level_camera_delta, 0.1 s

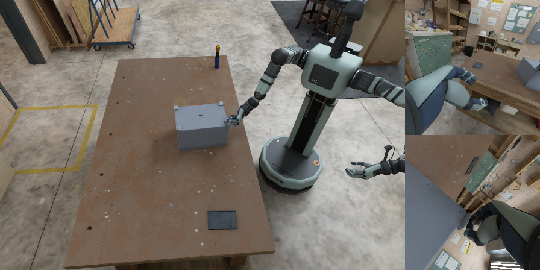R 139 1046 1031, -97 24 -6, 7 3 -100, 0, tips 15 33 91, 16 45 92, 5 36 58, -8 35 52. L 696 982 675, -61 50 61, 70 -2 72, 46, tips 13 -9 105, 20 -68 105, 5 -68 105, -9 -34 55. Base. Camera 1251, 0 75 67, 100 0 0

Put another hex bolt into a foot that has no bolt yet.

R500500500500500500503t500494500i499507500m500500503r500499503 L500500500500500500501t500500500i500500500m500500500r500500500 B500500500
